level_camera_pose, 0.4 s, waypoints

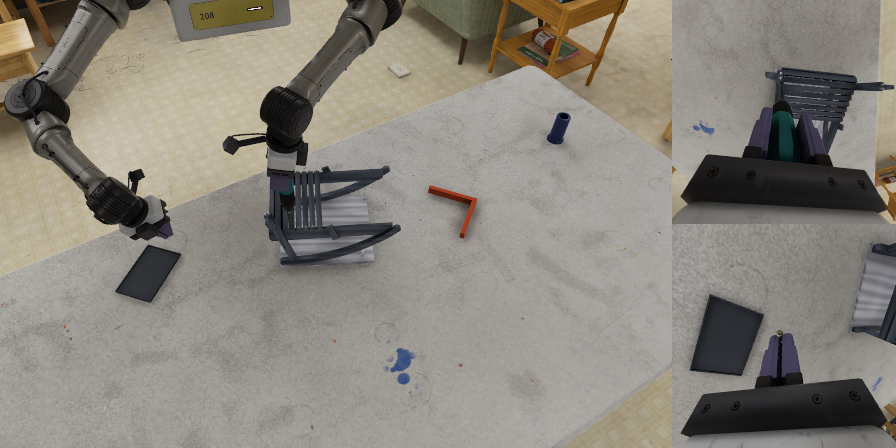R -416 933 765, 31 90 30, 88 -39 27, 2. L -130 767 760, -17 99 2, 1 -2 100, 30. Base. Camera 1064, -2 77 64, 100 2 0
R396733441531590530588461527002 L467692440483599502501498600030 B500500500

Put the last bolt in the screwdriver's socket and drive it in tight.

R406732452535581548594472480004 L467693440483599500502500600000
